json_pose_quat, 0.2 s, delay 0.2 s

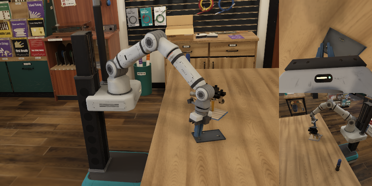R 551 -389 30, -14 0 -99, 68 73 -10, 11. Base. Camera 529 -1617 758, -19 91 -38, 98 18 -7
{"arm": {"position": [0.551, -0.389, 0.030], "rotation": [0.067, -0.369, -0.927, 0.027], "gripper": 0.011}, "base": [0.000, 0.000, 0.000]}

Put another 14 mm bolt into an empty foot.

{"arm": {"position": [0.551, -0.388, 0.027]}}
